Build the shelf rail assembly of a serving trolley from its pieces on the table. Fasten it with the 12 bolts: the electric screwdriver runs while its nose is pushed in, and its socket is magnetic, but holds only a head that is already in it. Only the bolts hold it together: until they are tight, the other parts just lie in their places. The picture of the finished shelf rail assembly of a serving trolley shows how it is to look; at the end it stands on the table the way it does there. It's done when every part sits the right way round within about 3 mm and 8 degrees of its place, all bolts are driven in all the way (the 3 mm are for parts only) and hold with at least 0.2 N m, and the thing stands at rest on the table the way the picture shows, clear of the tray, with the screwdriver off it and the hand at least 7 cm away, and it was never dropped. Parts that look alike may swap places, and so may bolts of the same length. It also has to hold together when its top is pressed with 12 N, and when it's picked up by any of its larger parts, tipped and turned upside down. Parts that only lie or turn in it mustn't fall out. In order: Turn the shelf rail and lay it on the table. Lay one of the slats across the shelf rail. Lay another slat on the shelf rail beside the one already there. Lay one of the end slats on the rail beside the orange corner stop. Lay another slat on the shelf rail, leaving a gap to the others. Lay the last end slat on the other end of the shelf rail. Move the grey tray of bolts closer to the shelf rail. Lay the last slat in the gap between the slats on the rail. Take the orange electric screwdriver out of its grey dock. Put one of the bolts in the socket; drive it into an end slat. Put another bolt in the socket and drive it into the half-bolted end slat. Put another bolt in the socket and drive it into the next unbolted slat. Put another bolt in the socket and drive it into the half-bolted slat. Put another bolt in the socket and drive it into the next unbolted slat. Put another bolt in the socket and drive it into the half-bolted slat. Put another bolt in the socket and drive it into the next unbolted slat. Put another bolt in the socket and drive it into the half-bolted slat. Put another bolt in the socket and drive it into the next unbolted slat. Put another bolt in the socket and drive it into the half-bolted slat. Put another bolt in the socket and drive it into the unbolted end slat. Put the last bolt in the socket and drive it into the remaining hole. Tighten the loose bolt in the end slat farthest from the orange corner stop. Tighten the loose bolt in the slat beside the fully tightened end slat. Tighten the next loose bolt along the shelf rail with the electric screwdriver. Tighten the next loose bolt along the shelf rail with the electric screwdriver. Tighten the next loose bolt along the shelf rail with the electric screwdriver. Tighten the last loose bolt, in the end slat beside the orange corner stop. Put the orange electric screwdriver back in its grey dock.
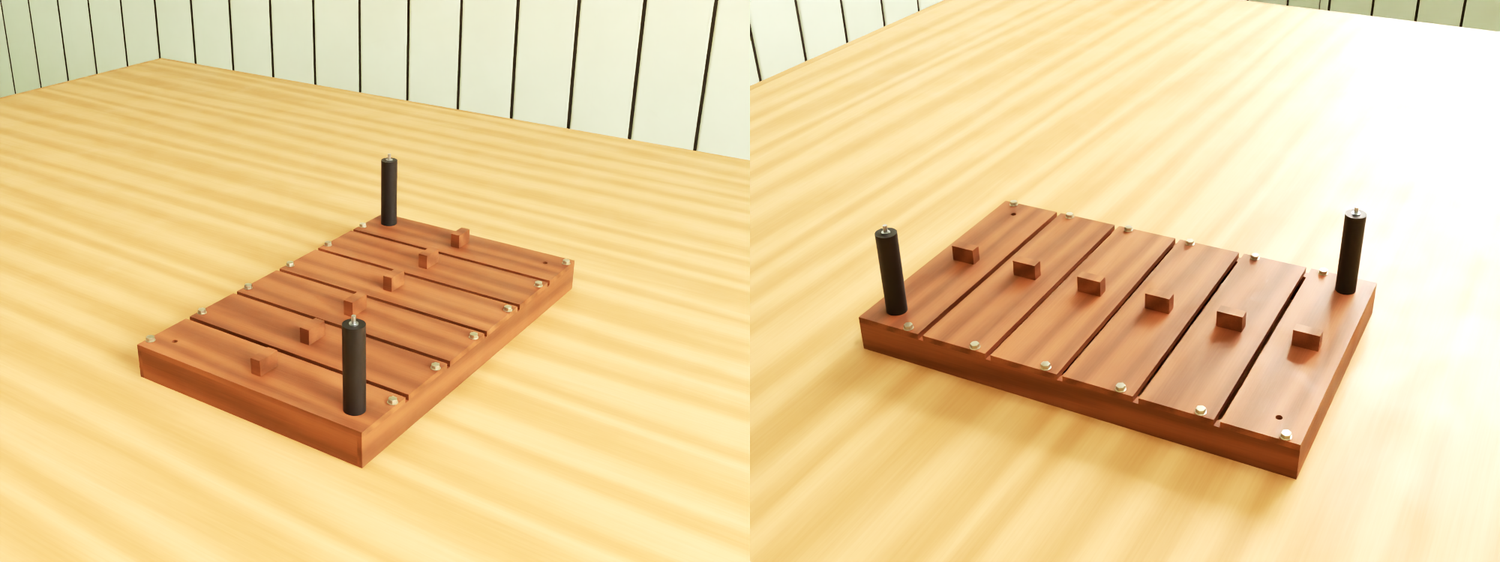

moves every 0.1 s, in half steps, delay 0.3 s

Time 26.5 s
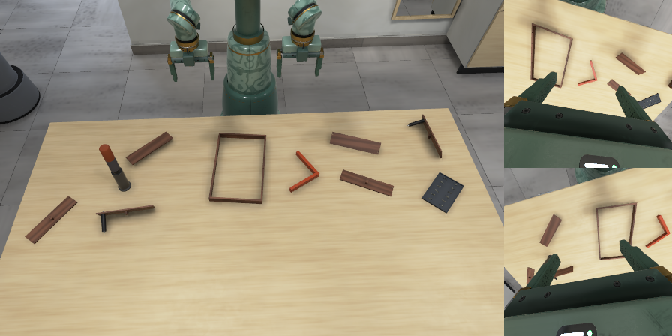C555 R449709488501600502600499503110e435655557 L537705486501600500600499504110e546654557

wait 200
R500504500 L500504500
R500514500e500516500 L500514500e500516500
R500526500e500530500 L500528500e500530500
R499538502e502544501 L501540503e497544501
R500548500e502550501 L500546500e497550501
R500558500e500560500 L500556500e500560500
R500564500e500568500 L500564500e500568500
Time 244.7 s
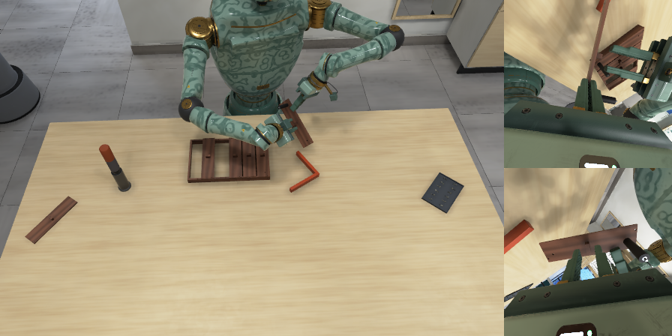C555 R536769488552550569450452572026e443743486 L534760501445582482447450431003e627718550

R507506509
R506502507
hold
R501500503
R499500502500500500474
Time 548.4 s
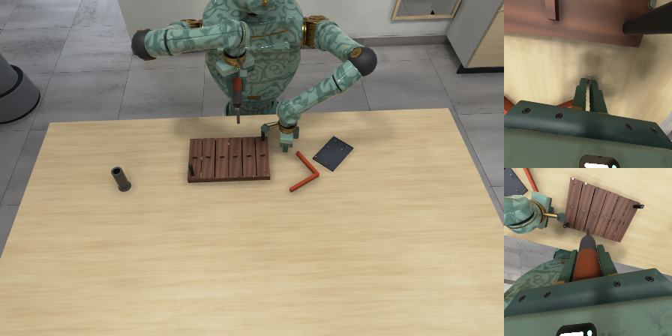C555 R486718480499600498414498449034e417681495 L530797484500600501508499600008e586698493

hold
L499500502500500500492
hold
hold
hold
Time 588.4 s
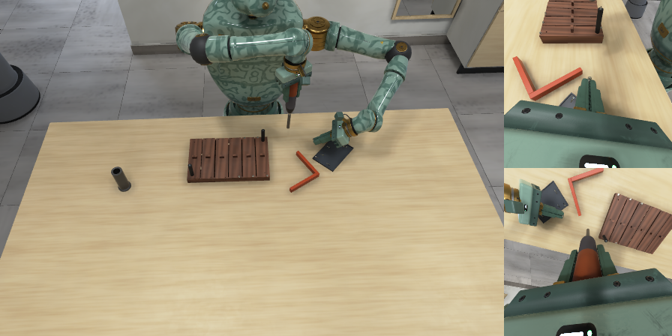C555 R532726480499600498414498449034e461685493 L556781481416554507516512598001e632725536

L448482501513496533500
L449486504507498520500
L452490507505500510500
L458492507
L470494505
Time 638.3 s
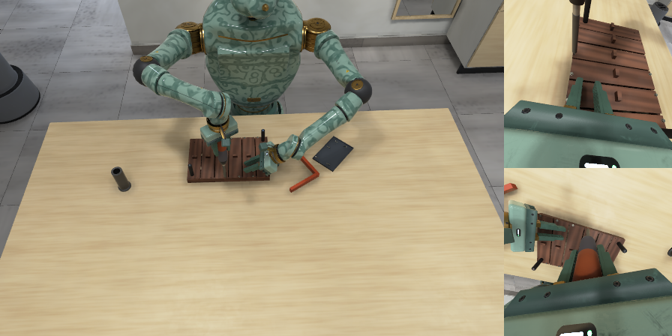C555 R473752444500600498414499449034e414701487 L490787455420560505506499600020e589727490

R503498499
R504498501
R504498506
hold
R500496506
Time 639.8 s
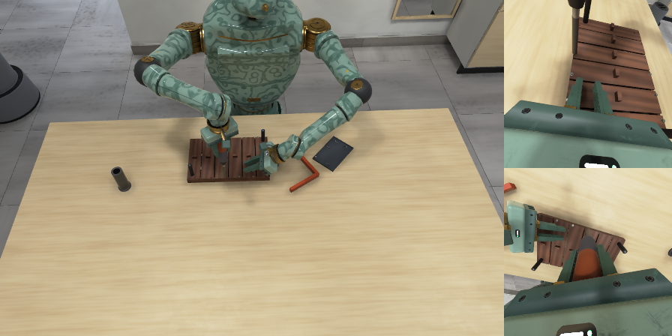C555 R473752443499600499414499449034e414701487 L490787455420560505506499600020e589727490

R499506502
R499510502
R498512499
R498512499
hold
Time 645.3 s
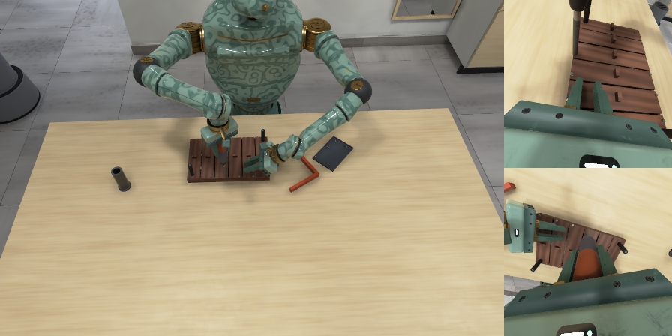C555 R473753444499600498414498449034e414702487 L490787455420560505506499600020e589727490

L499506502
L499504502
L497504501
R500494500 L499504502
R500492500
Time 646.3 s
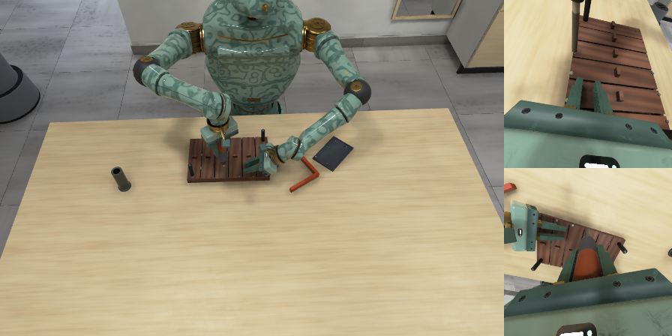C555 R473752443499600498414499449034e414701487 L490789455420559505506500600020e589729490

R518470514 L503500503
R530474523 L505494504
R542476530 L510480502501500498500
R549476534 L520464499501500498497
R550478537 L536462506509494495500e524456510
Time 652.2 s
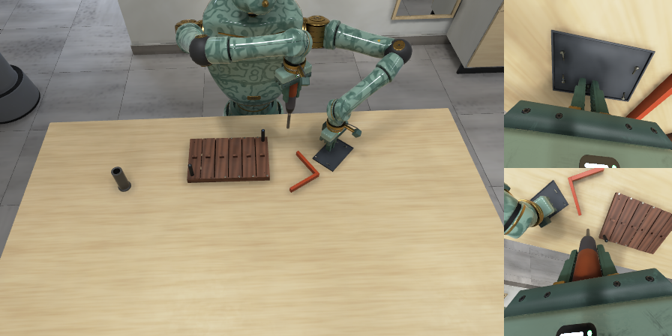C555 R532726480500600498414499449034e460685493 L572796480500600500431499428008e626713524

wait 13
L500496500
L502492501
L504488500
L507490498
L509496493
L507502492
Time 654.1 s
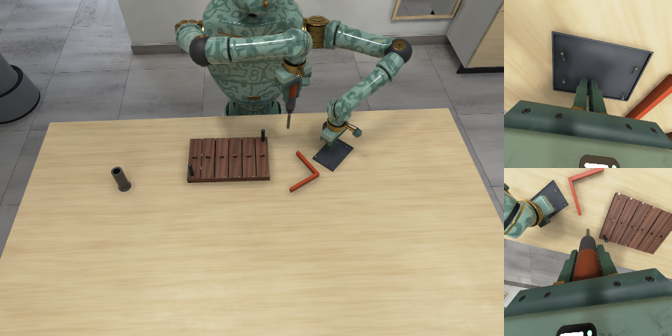C555 R532726480500600498414499449034e460685493 L573795480500600500431500428006e626713524

L503506497
L502506501
L502504501498500499514
L500502500500500500504
hold
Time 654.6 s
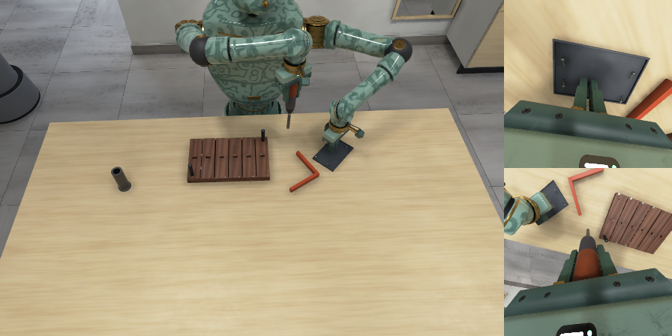C555 R532726480500600498414499449034e460685493 L575796479500600500431500428006e626713524

L496498505
L492496510
L487496512
L483498515
L487502512
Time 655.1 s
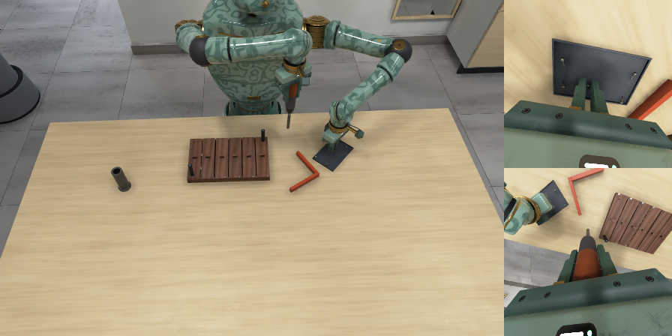C555 R532726480500600498414499449034e460685493 L574796479500600500431500428010e626713524

hold
L499502502
L500500500500500500490
hold
hold
hold
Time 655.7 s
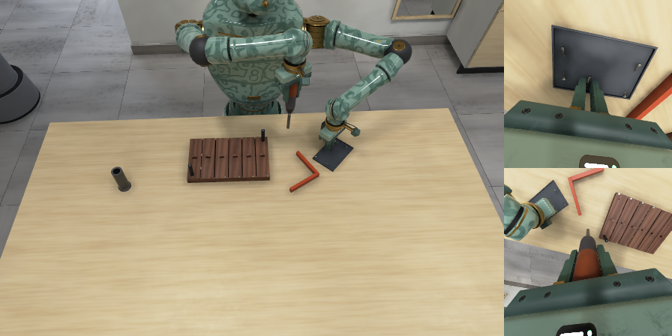C555 R532726480500600498414499449034e460685493 L572796481500600500431500428010e626713524

L499500502
hold
hold
hold
hold
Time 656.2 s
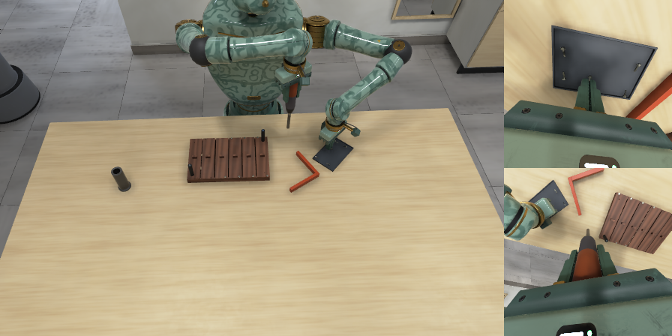C555 R532726480500600498414499449034e460685493 L572796481500600500431500428001e626713524

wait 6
L499494502
L499486502499504502500
L496478499500510506500
L492474499499520513500
L484474498496532520500
L475478499495544528500
L468482498492556536500
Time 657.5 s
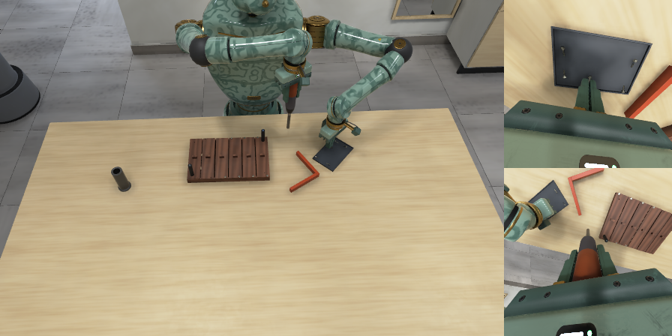C555 R532726480500600498414499449034e460685493 L571793481497600500427497431001e627713525

L466486499486564540500
L466486499481566542500
L467484498476562544500
L465482497472560545500
L464480499468558543500
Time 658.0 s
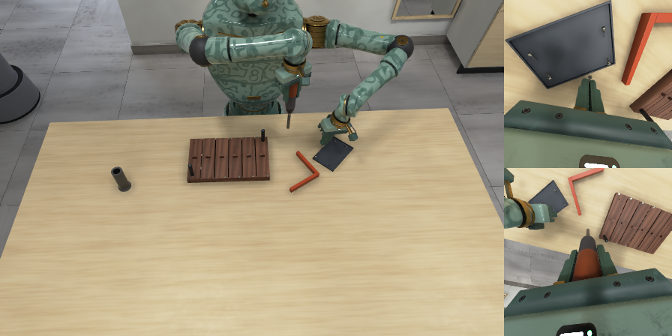C555 R532726480500600498414499449034e460685493 L563788482468595501409469473001e630715531

L466480499463556544500
L468480500459552544500
L468482498457546543500
L468482498454542540500
L470482499449540542500
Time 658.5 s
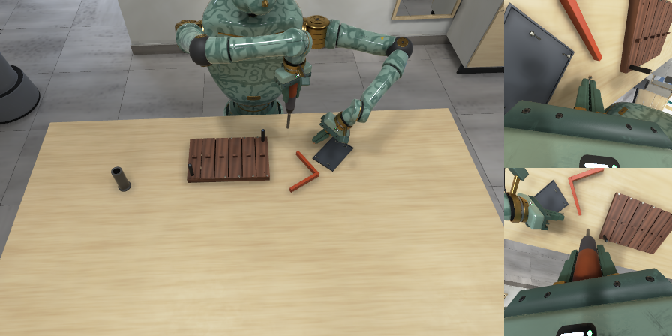C555 R532726480500600498414499449034e460685493 L555782483434575504430437533001e632719536

L472480500446538543500
L472478500442534544500
L473478498439530545500e495526490
L473478498437526544500
L473478498440520543500
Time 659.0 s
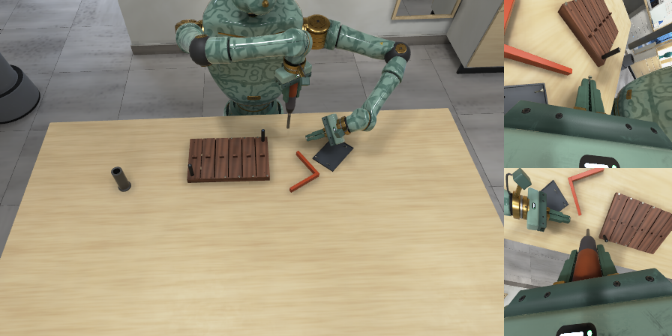C555 R532726480500600498414499449034e460685493 L548777483412547505475445580001e632726537

L470480501447514537500
L466482504458508531500
L461486502473504519500
L458490503486502509500
L458492503494502504500
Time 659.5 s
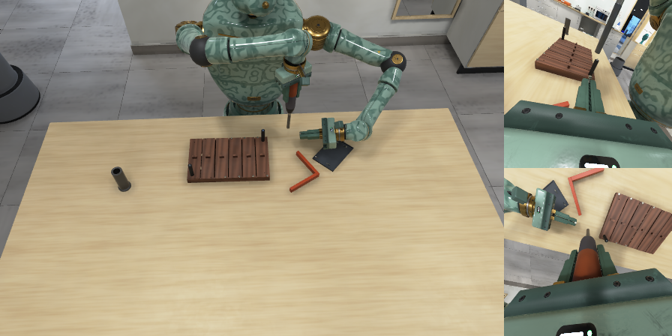C555 R532726480500600498414499449034e460686493 L541773483401515507505490599001e630734534

L464492503
L473494502
L484496502
hold
hold
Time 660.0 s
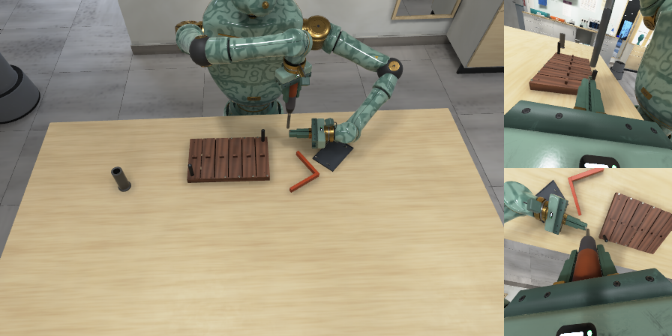C555 R532726480500600498414499449034e460686493 L531771483401508507507500600001e627738530

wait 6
L499498502498500499509
L497494501
L497490501
L498488499
L500484500500500500509
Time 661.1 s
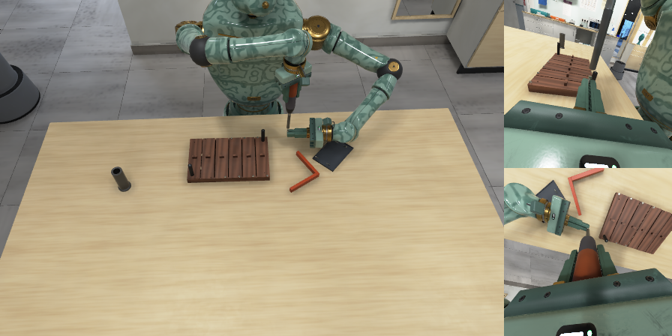C555 R532726480500600498414499449034e460686493 L530771483401508507507500600002e627738529

L499484502
L499486504
L499486502
L499484502e501488498
L499484502
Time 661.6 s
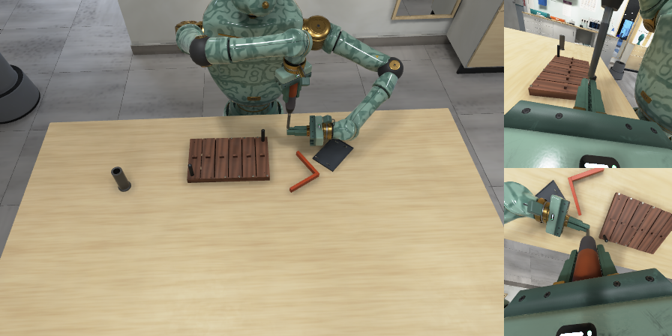C555 R532726480500600498414499449034e460686493 L530768483401508507507500600002e627737529

L499486502
L499486502
hold
hold
hold
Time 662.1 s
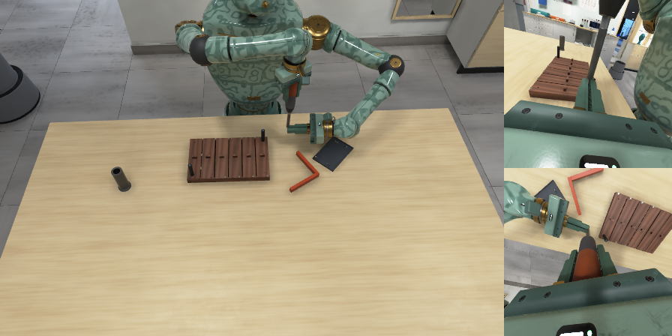C555 R532726480499600498414498449034e461685493 L530765484401509507507500600002e628735530

L500500500
L500504500
L499504502
L499502502
hold
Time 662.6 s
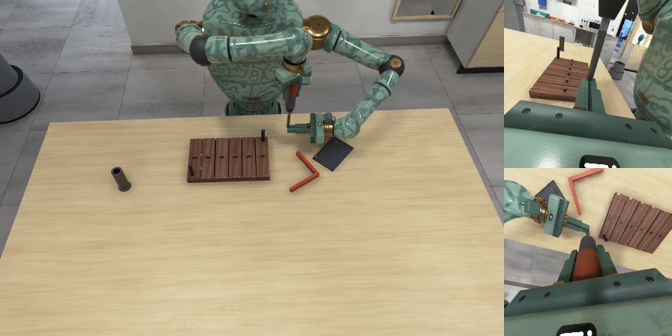C555 R532726480499600498414499449034e460685493 L530765483401509507507500600002e628735530

hold
hold
hold
hold
hold
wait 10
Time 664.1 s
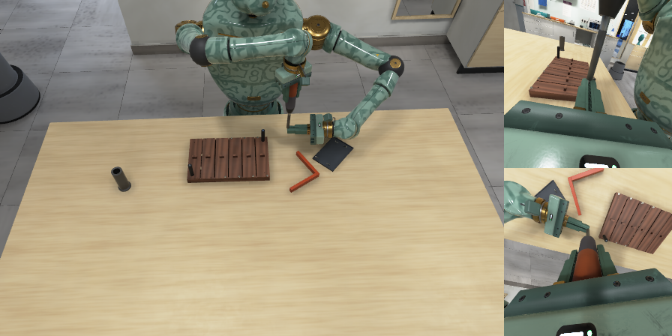C555 R532726480499600498414499449034e460686493 L530766483401508507507500600002e628735530

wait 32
L499500502500500500518
hold
hold
hold
hold
R501492503
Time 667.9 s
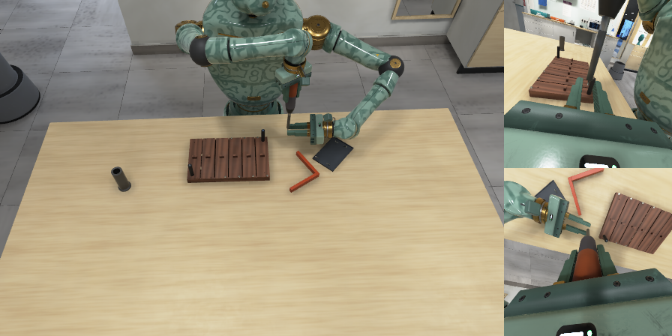C555 R532726480500600498414499449034e460686493 L530766483401508507507500600020e628735530

R497488501
R488488502
R471492503 L497500501
R444502510 L487500501498504495500
R423512515 L471502503495512490500
R409518518 L450504506493520484500
R402520519 L434506508489526479500
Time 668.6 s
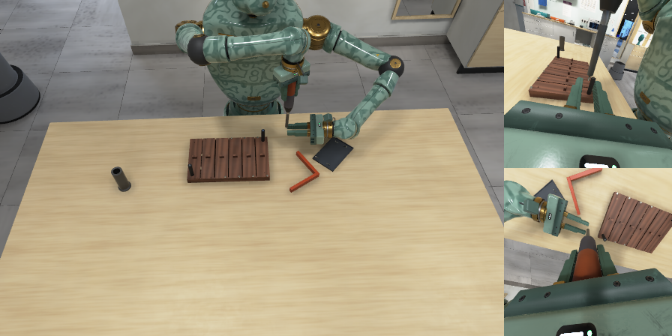C555 R529725481500600498414499449034e458685492 L530766483401508507507500600020e628736530

R399522520 L418508506487534473500
R398524520 L410508505486538471500e425466397
R391530519 L412508504486540471500
R389532519 L419510504486538471500
R393530520 L419516504488538471500
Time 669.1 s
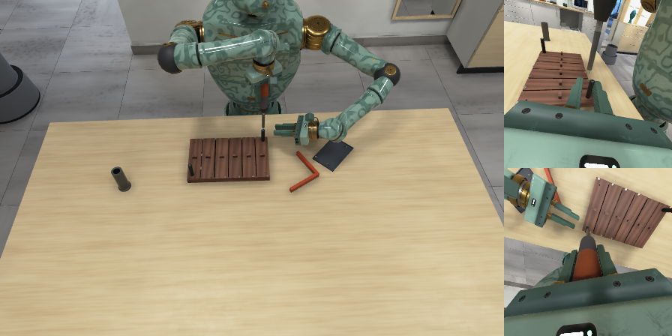C555 R506730485500600497414499449034e433689488 L516768485407525525527505596020e619734515

R400526519 L419526503489538474500
R409526518 L428538502491536479500
R422528517 L443544503492530482500
R443528514 L457548507494522487500e413502476
R461526511e463528518 L467544506495516491500
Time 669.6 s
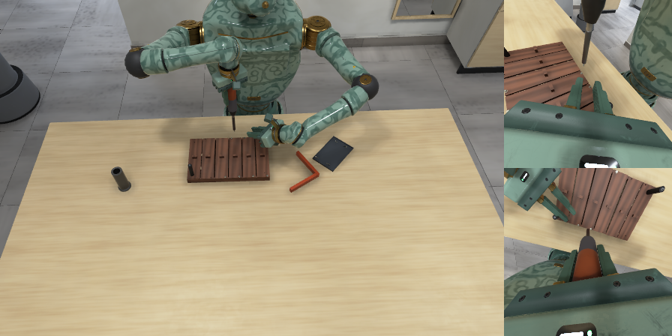C555 R478739490500600498414499449034e405696492 L495773485431550551561504579020e591725492

R481520505 L480536507498508495500
R493512502 L489526506499502497500
L494516504
R501498503 L497508503
hold
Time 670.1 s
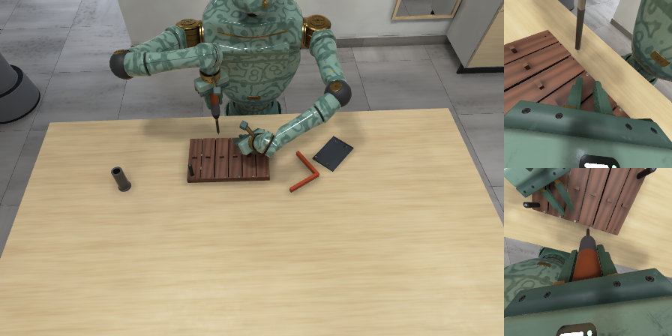C555 R464747492500600498414499449034e392703498 L484784486448559561576499566020e570726486

hold
hold
hold
hold
hold
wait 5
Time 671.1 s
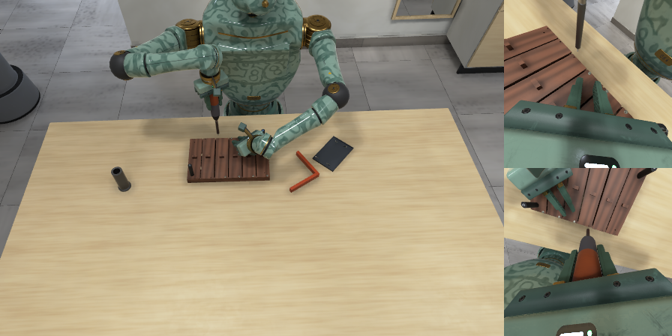C555 R464748492500600498414499449034e392704498 L483786486448560561575499566020e569728486

R500498500
R500500496
R501502492
R501504492
R501506496
R501506498
R500504500
R500504500
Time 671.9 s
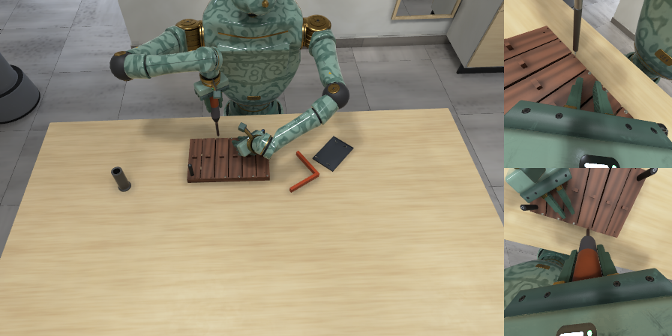C555 R464749491500600498414499449034e392704498 L483786486448560561575499566020e569728486

R499502502
R499502502
R500502500
hold
hold
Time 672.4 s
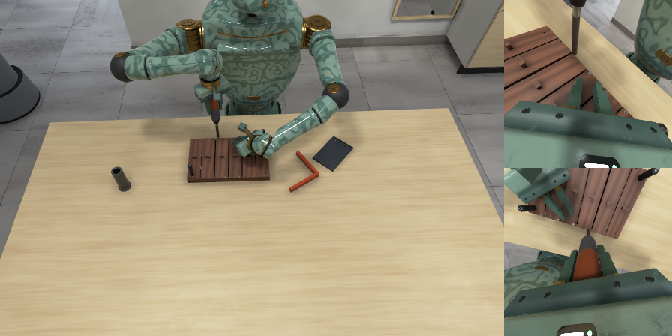C555 R464751490500600498414499449034e392705498 L483786486448560561575499566020e569728486

R501496503
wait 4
R499498502
R499500502
R499502502
R499504502
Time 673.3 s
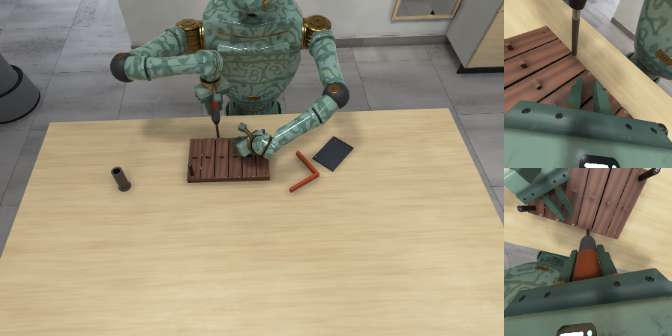C555 R464751490500600498414499449034e392706498 L483786486448560561575499566020e569728486

R500500500
R501498498
R503498499
R504498501
R503498503
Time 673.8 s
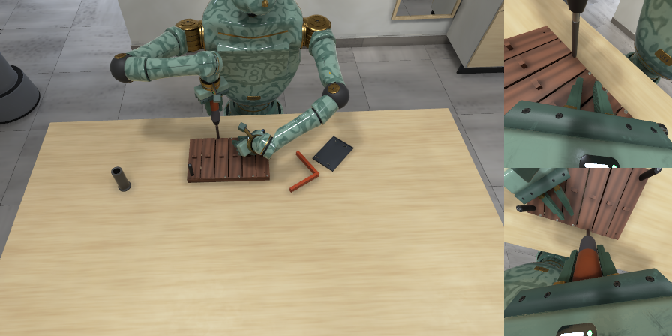C555 R464752490500600498414499449034e391706498 L483786486448560561575499566020e569728486

R500498506
R498498506
R497498503
R496498500
R496496499
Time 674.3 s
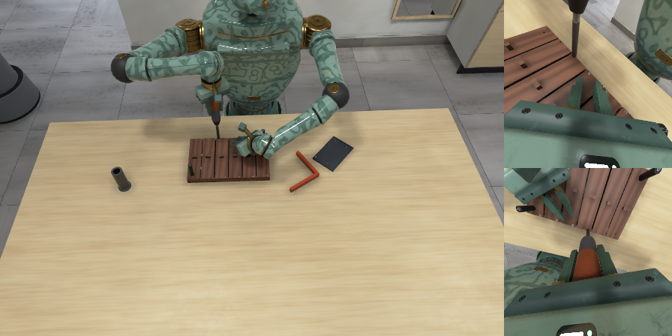C555 R465752490499600498414498449034e392706498 L483786486448560561575499566020e569728486

R500496496
R504498495
R507498498
R507498503
R503498503
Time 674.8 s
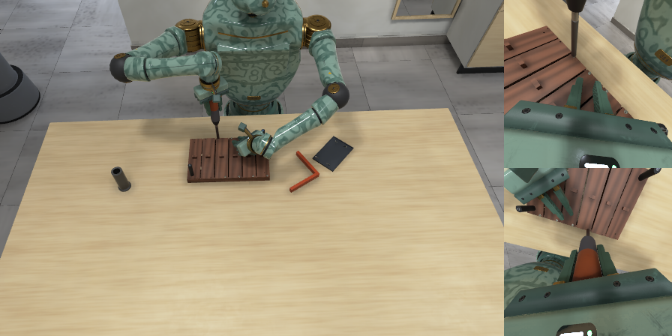C555 R464752490500600499414499449034e391707498 L483786486448560561575499566020e569728486

R499498504
R497502501
R499508502
R499510502
R500512500
